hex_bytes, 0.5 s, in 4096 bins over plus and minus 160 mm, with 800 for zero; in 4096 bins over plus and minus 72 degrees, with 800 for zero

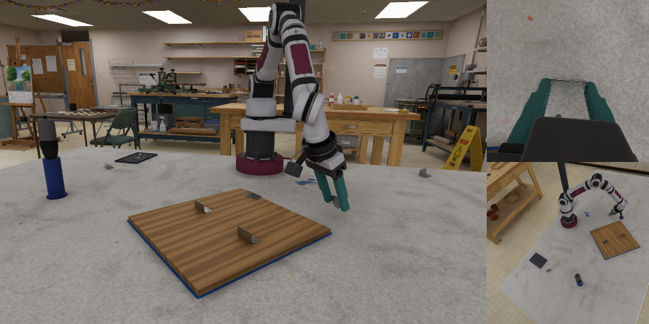R 215 256 630, 38 89 27, 49 6 -87, 41. Camera 295, 0 26 97, 100 -2 0

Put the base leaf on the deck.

7207E373291D4DB86889F
